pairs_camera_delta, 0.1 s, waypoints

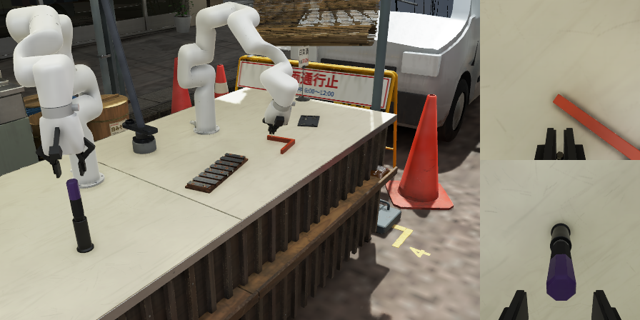R -455 20 1211, 3 91 41, -99 9 -11, 54. L 142 -137 1971, -18 58 79, 98 9 16, 6. Camera 757, -3 -91 -41

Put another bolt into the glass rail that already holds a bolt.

R: position x=+0 y=-1 z=+0 rotation rx=-0.3 ry=-0.7 rz=-0.2 | L: position x=-54 y=+34 z=-72 rotation rx=+10.6 ry=+20.0 rz=+6.9 grip=-6
